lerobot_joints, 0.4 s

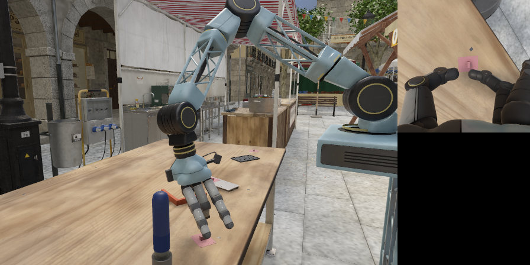R joints -12 53 45 110 -43 49 -62, 443 412 827, -18 -11 -98, -79 60 8, 19, tips 0 -22 158, 30 125 157, 0 20 160, -30 125 157. Torso joints 505. Base. Camera 82 1012 1177, 51 -84 -16, -86 -52 0
{"j1.pos": -11.8, "j2.pos": 52.6, "j3.pos": 44.6, "j4.pos": 110.3, "j5.pos": -42.5, "j6.pos": 49.4, "j7.pos": -62.3, "grip.pos": 12, "thumb_x.pos": 0.0, "thumb_y.pos": -22.3, "thumb_z.pos": 158.4, "index_x.pos": 30.3, "index_y.pos": 124.6, "index_z.pos": 156.9, "middle_x.pos": 0.0, "middle_y.pos": 19.8, "middle_z.pos": 160.5, "ring_x.pos": -30.3, "ring_y.pos": 124.5, "ring_z.pos": 156.9, "t1.pos": 505.1, "forward.pos": 0.0, "left.pos": 0.0, "turn_left.pos": 0.0}

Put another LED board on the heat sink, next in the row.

{"j1.pos": -13.8, "j2.pos": 53.8, "j3.pos": 45.1, "j4.pos": 108.9, "j5.pos": -43.9, "j6.pos": 50.6, "j7.pos": -65.1, "grip.pos": 12, "thumb_x.pos": 0.0, "thumb_y.pos": -23.0, "thumb_z.pos": 158.5, "index_x.pos": 30.3, "index_y.pos": 124.6, "index_z.pos": 156.8, "middle_x.pos": 0.0, "middle_y.pos": 19.9, "middle_z.pos": 160.4, "ring_x.pos": -30.3, "ring_y.pos": 123.7, "ring_z.pos": 157.6, "t1.pos": 505.1, "forward.pos": -0.1, "left.pos": 0.0, "turn_left.pos": 0.0}
